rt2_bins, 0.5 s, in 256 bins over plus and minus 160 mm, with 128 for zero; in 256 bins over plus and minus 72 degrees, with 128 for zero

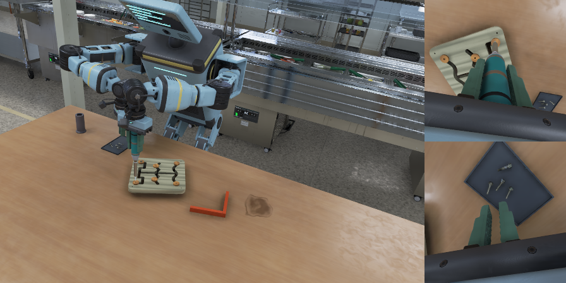R 409 -94 84, 4 -2 -100, -57 -82 -1, 13. L 637 145 205, 1 0 -100, -1 -100 0, 30. Base. Camera 1470 762 838, -81 -32 -50, -42 90 11

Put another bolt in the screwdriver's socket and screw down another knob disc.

0 114 118 92 131 132 77 226 128 128 128 128 128 128 252 128 128 128
